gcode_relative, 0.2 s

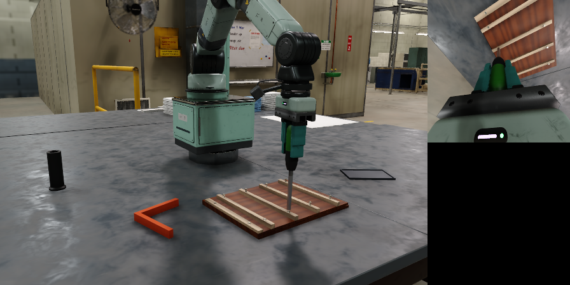R 580 -123 176, 0 0 -100, -98 21 0, 29. Camera 1164 -663 371, -85 48 -22, 50 87 0

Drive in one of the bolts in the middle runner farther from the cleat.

G91 G1 X-0.7 Y5.0 Z5.8 A0.0 B0.0 C0.0 S0.3
